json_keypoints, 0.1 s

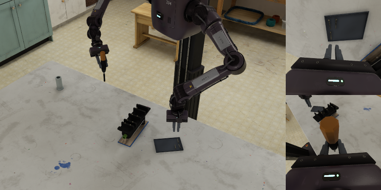R 407 -220 239, 20 74 -65, 97 -26 0, 28. L 311 332 69, -3 0 -100, 75 -66 -2, 11. Base. Camera 1302 1258 1332, -50 -62 -61, -78 62 1
{"right": {"points": [382.9, -308.4, 316.3, 383.5, -213.9, 238.7, 429.6, -226.2, 238.7]}, "left": {"points": [314.9, 332.2, 189.4, 322.8, 322.2, 69.1, 299.6, 342.6, 69.8]}, "base": [0.0, 0.0, 0.000]}

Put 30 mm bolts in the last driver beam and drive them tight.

{"right": {"points": [383.0, -308.7, 316.8, 396.8, -217.6, 239.3, 416.5, -222.9, 239.3]}, "left": {"points": [318.7, 334.2, 169.9, 318.7, 334.5, 48.9, 293.6, 352.1, 52.8]}}
